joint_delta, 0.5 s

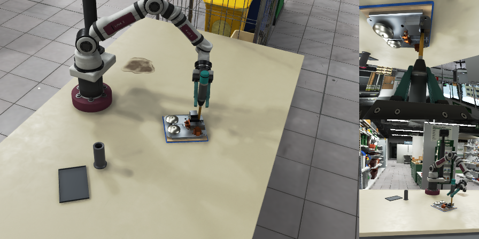R joints -28 52 85 -84 83 111, 480 33 884, 28 -77 -57, 94 34 -1, 33. Camera 786 -1160 1820, -24 73 -64, 93 36 7

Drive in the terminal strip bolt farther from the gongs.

R500503502498497509467
